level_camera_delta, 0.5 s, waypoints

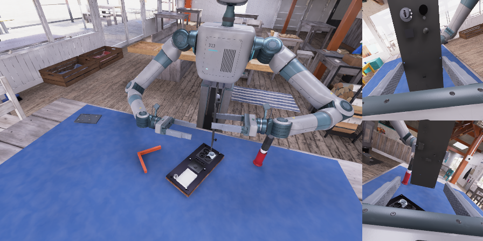R 75 542 629, 96 1 -28, -27 -26 -93, 115. L 177 459 609, -95 12 29, 31 20 93, 101. Base. Camera 726, 3 61 79, 100 -4 0

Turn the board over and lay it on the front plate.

R500500500 L462489526497500514490 B500500500
